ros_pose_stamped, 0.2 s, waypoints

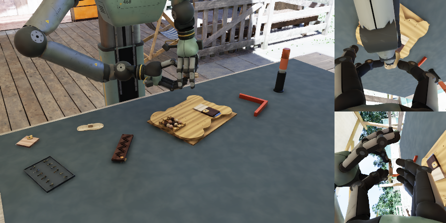R 466 11 202, 62 78 -1, -2 1 -100, 28, tips 0 -24 145, 23 21 146, 0 22 146, -23 22 146. L 489 38 205, 6 17 -98, -62 78 10, 27, tips 0 24 129, 23 -77 145, 0 -21 131, -23 -77 145. Base. Camera 1340 -570 644, -75 44 -50, 51 86 0
right_pose: {position: {x: 0.4662, y: 0.0113, z: 0.2020}, orientation: {x: -0.668, y: 0.242, z: -0.226, w: 0.666}}
right_gripper: {position: 0.0278}
right_thumb: {thumb_x: 0.0000, thumb_y: -0.0237, thumb_z: 0.1448}
right_index: {index_x: 0.0230, index_y: 0.0214, index_z: 0.1463}
right_middle: {middle_x: 0.0000, middle_y: 0.0218, middle_z: 0.1464}
right_ring: {ring_x: -0.0230, ring_y: 0.0222, ring_z: 0.1463}
left_pose: {position: {x: 0.4887, y: 0.0375, z: 0.2052}, orientation: {x: -0.324, y: 0.942, z: 0.072, w: 0.057}}
left_gripper: {position: 0.0274}
left_thumb: {thumb_x: 0.0000, thumb_y: 0.0245, thumb_z: 0.1295}
left_index: {index_x: 0.0230, index_y: -0.0775, index_z: 0.1449}
left_middle: {middle_x: 0.0000, middle_y: -0.0206, middle_z: 0.1308}
left_ring: {ring_x: -0.0230, ring_y: -0.0774, ring_z: 0.1449}
base: {forward: 0.0000, left: 0.0000, turn_left: 0.000}

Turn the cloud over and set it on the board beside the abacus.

right_pose: {position: {x: 0.4615, y: 0.0045, z: 0.2023}, orientation: {x: -0.668, y: 0.242, z: -0.226, w: 0.666}}
right_gripper: {position: 0.0274}
right_thumb: {thumb_x: 0.0000, thumb_y: -0.0242, thumb_z: 0.1447}
right_index: {index_x: 0.0230, index_y: 0.0209, index_z: 0.1457}
right_middle: {middle_x: 0.0000, middle_y: 0.0223, middle_z: 0.1467}
right_ring: {ring_x: -0.0230, ring_y: 0.0224, ring_z: 0.1462}
left_pose: {position: {x: 0.4887, y: 0.0374, z: 0.2053}, orientation: {x: -0.324, y: 0.942, z: 0.073, w: 0.058}}
left_gripper: {position: 0.0128}
left_thumb: {thumb_x: 0.0000, thumb_y: 0.0114, thumb_z: 0.1224}
left_index: {index_x: 0.0230, index_y: -0.0776, index_z: 0.1449}
left_middle: {middle_x: 0.0000, middle_y: 0.0003, middle_z: 0.1188}
left_ring: {ring_x: -0.0230, ring_y: -0.0775, ring_z: 0.1448}
